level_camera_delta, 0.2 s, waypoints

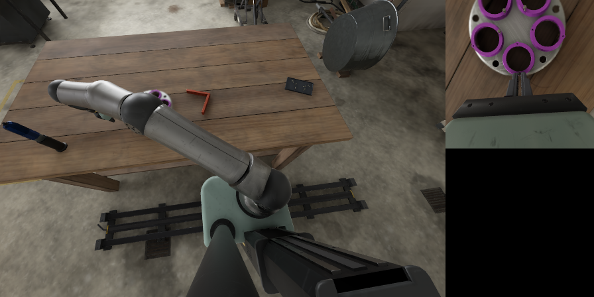R -450 576 417, 27 93 25, 69 0 -73, 6. Base. Camera 632, 0 91 40, 100 0 0

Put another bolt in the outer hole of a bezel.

R501501500500500500494 B500500500
